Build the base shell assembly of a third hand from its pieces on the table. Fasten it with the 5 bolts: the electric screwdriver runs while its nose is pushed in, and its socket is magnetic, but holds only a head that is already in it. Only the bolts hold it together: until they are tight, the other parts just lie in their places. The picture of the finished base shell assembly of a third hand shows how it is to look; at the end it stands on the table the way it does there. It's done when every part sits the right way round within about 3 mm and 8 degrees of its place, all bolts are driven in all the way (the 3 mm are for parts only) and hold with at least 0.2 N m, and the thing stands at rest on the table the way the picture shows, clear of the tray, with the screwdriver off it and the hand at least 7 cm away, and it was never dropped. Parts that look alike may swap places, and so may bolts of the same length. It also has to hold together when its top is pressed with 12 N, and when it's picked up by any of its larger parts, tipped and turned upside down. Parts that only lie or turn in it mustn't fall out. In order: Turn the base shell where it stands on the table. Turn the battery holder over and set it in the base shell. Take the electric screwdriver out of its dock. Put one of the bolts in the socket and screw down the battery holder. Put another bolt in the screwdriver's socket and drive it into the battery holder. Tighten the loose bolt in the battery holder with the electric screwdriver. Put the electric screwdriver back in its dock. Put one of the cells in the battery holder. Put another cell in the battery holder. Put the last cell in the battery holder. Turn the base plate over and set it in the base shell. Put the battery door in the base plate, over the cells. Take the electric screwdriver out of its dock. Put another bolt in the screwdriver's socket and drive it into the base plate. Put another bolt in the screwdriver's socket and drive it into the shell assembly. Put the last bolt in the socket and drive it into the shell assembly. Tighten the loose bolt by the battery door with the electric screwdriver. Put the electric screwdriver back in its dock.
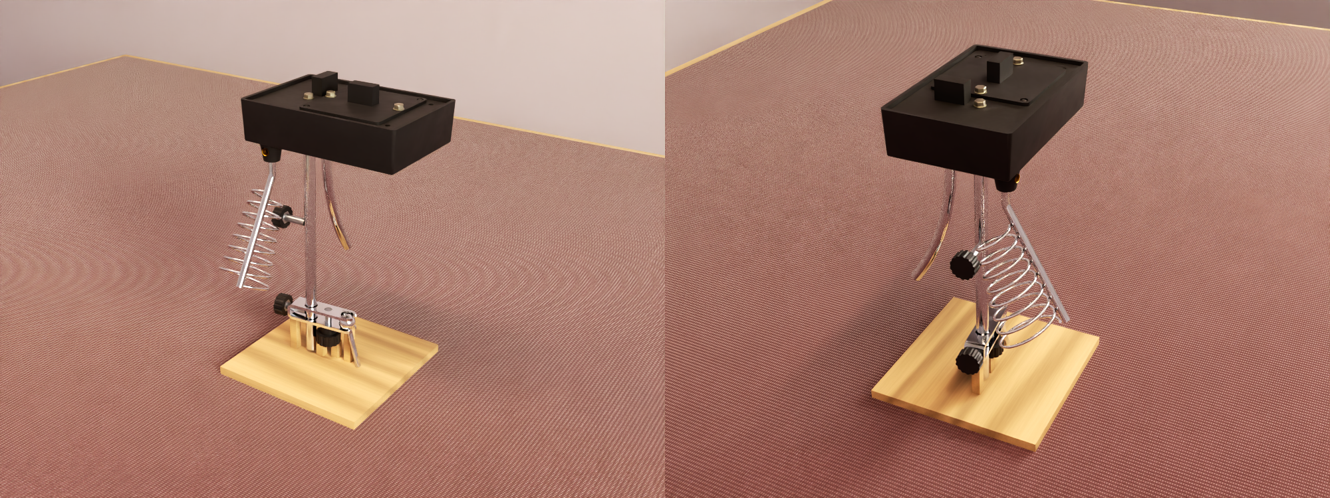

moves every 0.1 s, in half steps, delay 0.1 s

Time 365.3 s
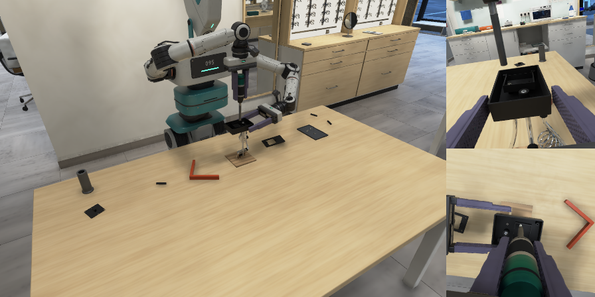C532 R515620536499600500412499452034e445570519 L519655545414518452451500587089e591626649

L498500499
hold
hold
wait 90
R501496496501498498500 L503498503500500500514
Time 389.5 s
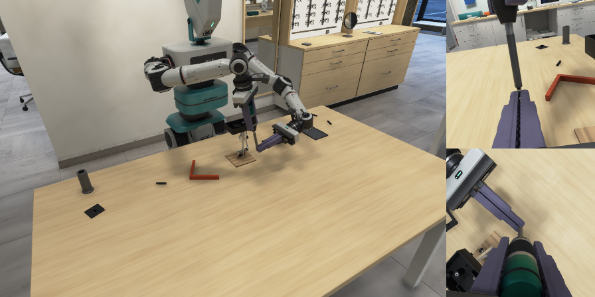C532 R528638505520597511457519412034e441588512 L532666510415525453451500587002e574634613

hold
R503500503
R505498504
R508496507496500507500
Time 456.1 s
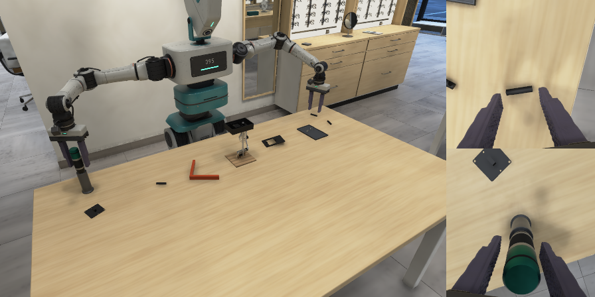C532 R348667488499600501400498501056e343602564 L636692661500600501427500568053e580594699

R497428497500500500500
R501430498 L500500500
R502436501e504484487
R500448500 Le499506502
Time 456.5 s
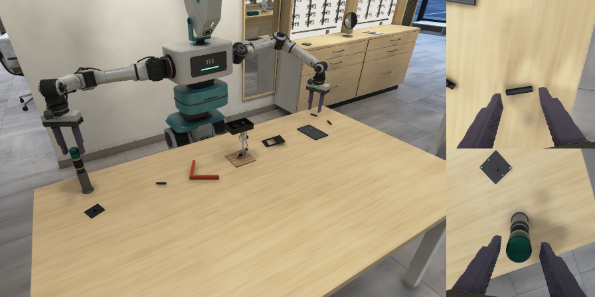C532 R348650487499600500400499501056e344601561 L636692661500600501427500568053e580593699

R501462498e502478492
R500480500 Le497506501
R500494500e499486502
Le497508501
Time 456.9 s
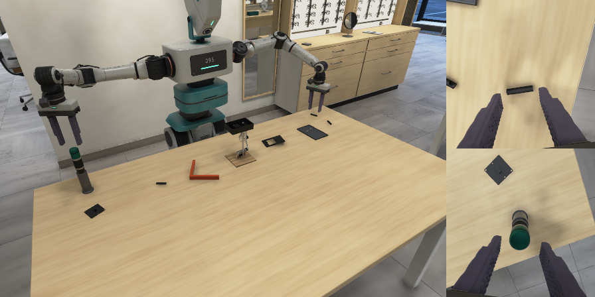C532 R348643487499600500400499501056e344599560 L636692661500600500427500568053e580594699

Re499490502
Le499506502
Re499490504
Le499506502
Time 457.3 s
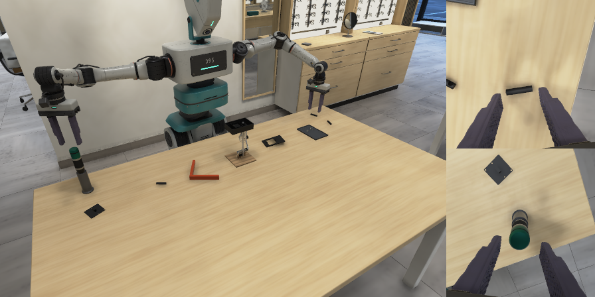C532 R348643487499600500400499501056e344598560 L636692661500600501427500568053e580594699

hold
hold
hold
hold
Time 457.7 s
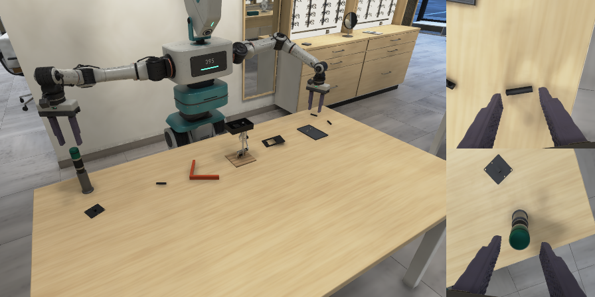C532 R348643487499600501400499501056e344599560 L636692661500600501427500568053e580595699

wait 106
L500502500500500500470
L502510501
L504516501500500500460
L504518501500498500460
L503516503500498500472
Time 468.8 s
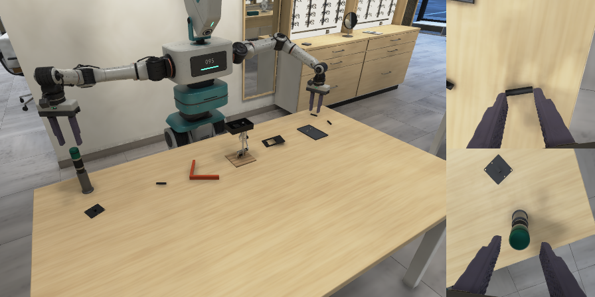C532 R348643487499600501400499501056e344599560 L636694661500600501427500568028e580595699

L502510501
hold
L502500501
hold
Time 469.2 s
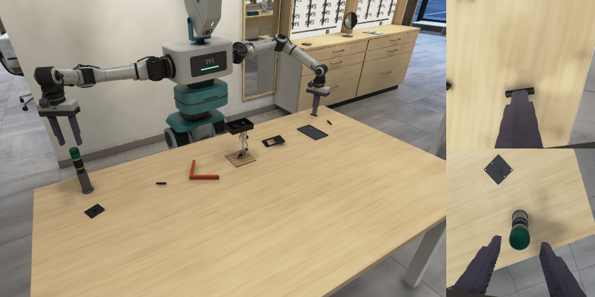C532 R348643487499600501400499501056e344599560 L637696661500600501426500568000e581596698

L500500500
hold
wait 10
L500504500
L502508501
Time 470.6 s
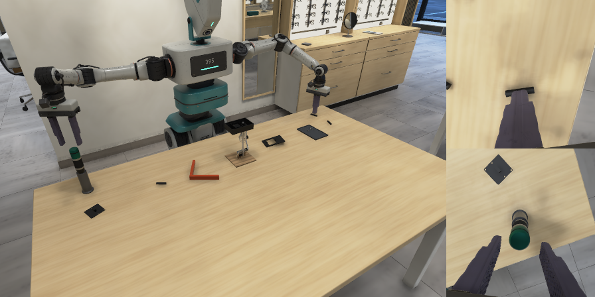C532 R348643487499600501400499501056e344599560 L637696661500600501426500568000e581596698

L502510501
L500510500
L494508494
L489506488
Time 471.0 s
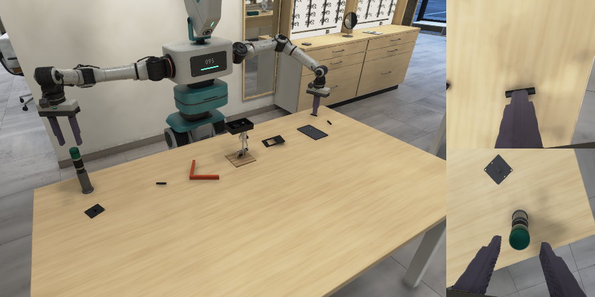C532 R348643487499600501400499501056e344599560 L637698661500600500426500568000e581597697

L485506487
L486506485
L486506485
L486506485
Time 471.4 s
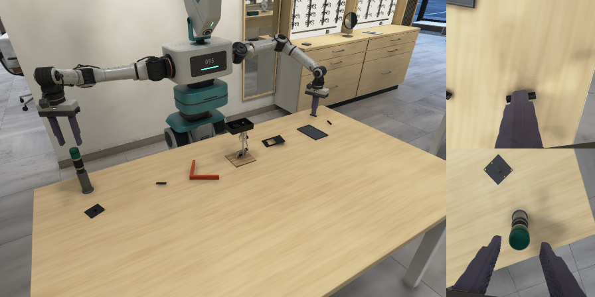C532 R348643487499600501400499501056e344599560 L634698658500600501426500567000e581596698

L490504491
L495504496
L498502499
L500498500500502500516
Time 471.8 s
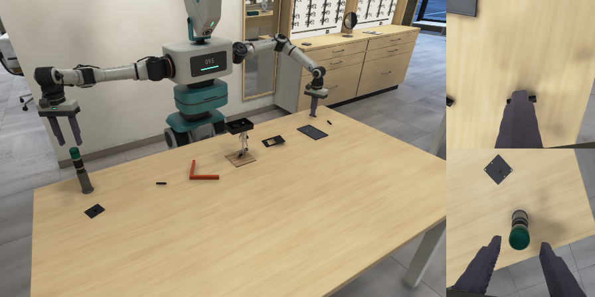C532 R348643487499600501400499501056e344599560 L633698657500600501426500568000e581596698

L502492501
L503486503500500500540
L503480503500498500540
L505478504498500499523
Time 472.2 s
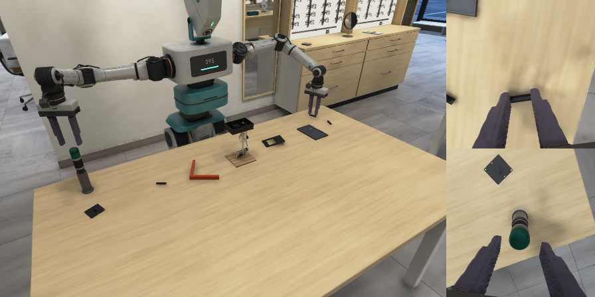C532 R348643487499600501400499501056e344599560 L633696657500600501427500568041e581596698

L505486504
L501494503499500502500
hold
hold
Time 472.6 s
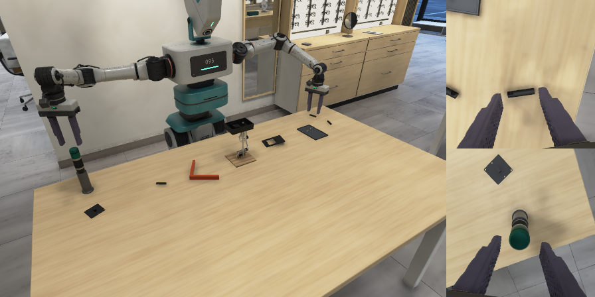C532 R348643487499600501400499501056e344599560 L634693658500600500427500568053e580595699

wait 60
L500506500
L499522502
L499532502
L499530502
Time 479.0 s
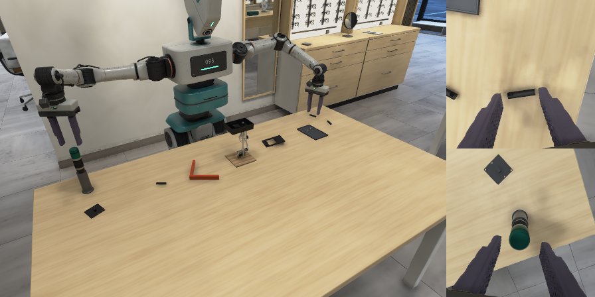C532 R348643487499600501400499501056e344599560 L634695658500600500427500568053e580595699

L500522500501500498500
hold
L500502500
hold
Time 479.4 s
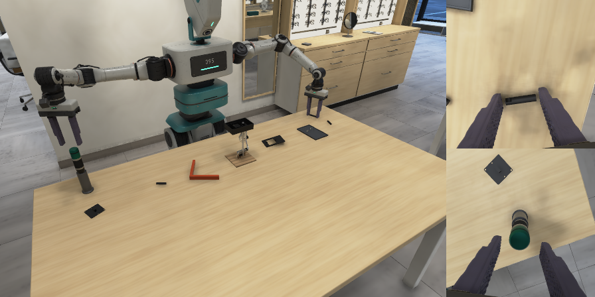C532 R348643487499600501400499501056e344599560 L634700658500600500427500568053e581597697

L499500502500500500480
hold
L500500500
hold
hold
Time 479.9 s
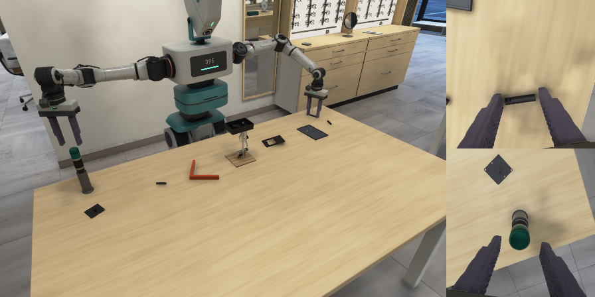C532 R348643487499600501400499501056e344599560 L634700658501600500427500568047e581597697

hold
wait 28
L500496500500498500500
L503482499500494500500
L503474499500482500500
